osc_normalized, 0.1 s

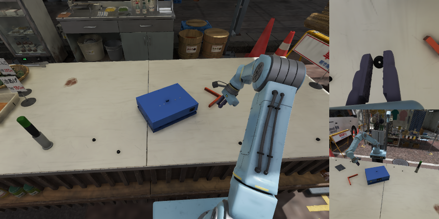R 620 -149 116, -4 43 -90, 100 9 0, 16. Base. Camera 21 180 705, 69 -4 -72, -6 -100 0

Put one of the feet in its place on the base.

[0.018, 0.134, 0.019, -0.006, 0.002, 0.087, 0.69, 0.000, 0.000, 0.000]
